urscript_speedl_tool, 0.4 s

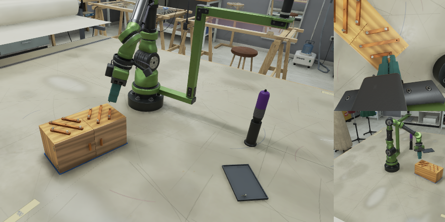R -162 418 783, -28 96 -4, -14 0 99, 6. Camera 1348, 3 51 86, 100 -6 0

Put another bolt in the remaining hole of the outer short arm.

speedl(in_tool([-0.011, 0.001, 0.019, -0.01, 0.00, 0.02]), a=5)
rq_move(255)
